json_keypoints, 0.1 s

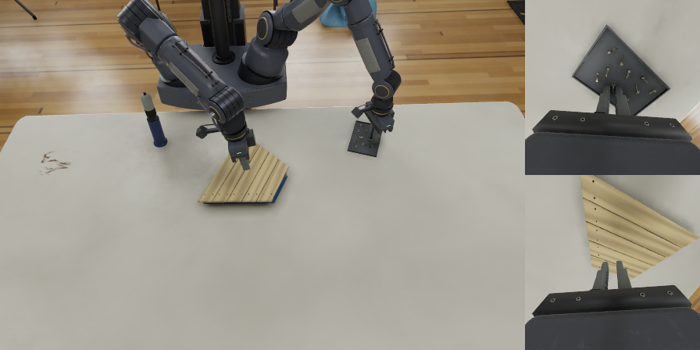R 525 98 131, -1 15 -99, -100 -9 0, 14. L 327 515 15, 0 0 -100, -96 -27 0, 9. Base. Camera 1290 173 1011, -63 -2 -77, 1 100 -4
{"right": {"points": [525.8, 79.9, 249.6, 541.6, 99.1, 131.0, 507.5, 96.0, 130.9]}, "left": {"points": [327.4, 514.9, 135.1, 313.3, 511.4, 15.1, 341.4, 519.4, 15.1]}, "base": [0.0, 0.0, 0.000]}

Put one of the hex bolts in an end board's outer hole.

{"right": {"points": [525.7, 79.8, 249.8, 541.5, 98.9, 131.1, 507.4, 95.8, 131.1]}, "left": {"points": [326.3, 514.5, 135.0, 316.6, 512.1, 15.0, 335.9, 517.6, 15.0]}, "base": [0.0, -0.1, 0.000]}
